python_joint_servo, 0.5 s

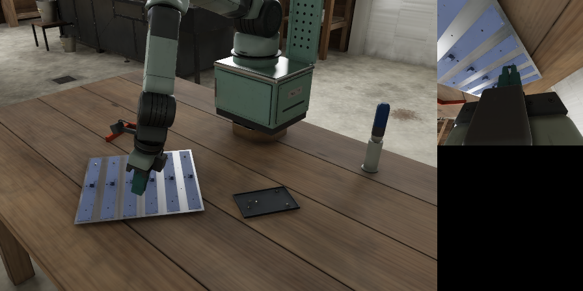R joints -3 62 20 86 -55 42 -63, 554 70 64, 14 -25 -96, 87 50 0, 6. Camera 975 748 609, -63 -61 -48, -70 72 0
arm.servo_j([-0.060, 1.089, 0.351, 1.504, -0.962, 0.739, -1.092])
arm.gripper.move(0.006)

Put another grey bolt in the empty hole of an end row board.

arm.servo_j([0.181, 1.353, 0.576, 0.941, -0.743, 1.004, -1.689])
arm.gripper.move(0.000)
